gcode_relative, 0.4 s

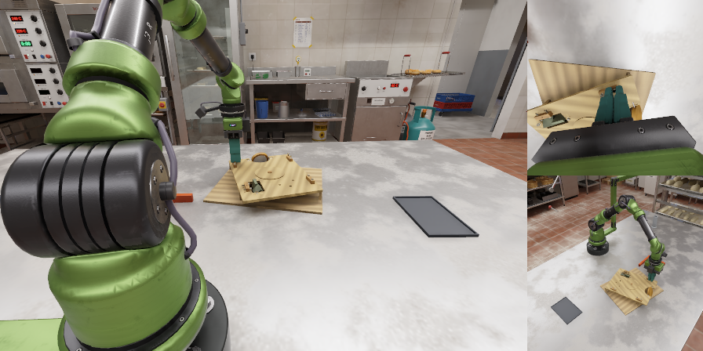R 501 -59 57, 1 0 -100, 100 5 1, 6. Camera -174 -122 314, 90 -2 -43, -3 -100 -1

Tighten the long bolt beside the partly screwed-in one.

G91 G1 X-1.7 Y-0.4 Z0.0 A0.3 B0.1 C-12.4 S11.0
